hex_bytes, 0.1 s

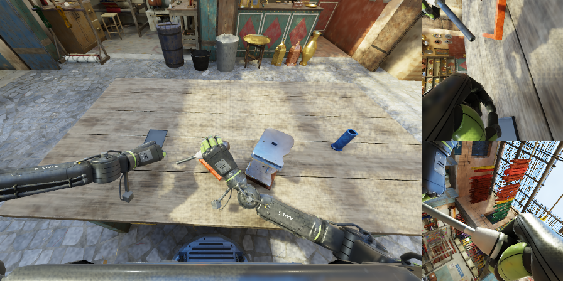R -19 416 337, -31 19 93, -57 -82 -2, 0, tips 15 40 123, 21 48 124, 5 46 122, -12 47 122, -27 46 108. L -230 515 354, -23 74 63, -93 2 -37, 0, tips 17 -39 106, 19 -52 108, 7 -45 63, -10 -43 56, -22 -42 51. Base. Head 0 50. Camera 576, 0 77 64, 100 0 0

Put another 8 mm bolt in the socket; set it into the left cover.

800800800800800800FFF8008008008008008008008008008008008008008008008147FC7E381E7D3852FFF800800800800800800800800800800800800800800800800800800800800
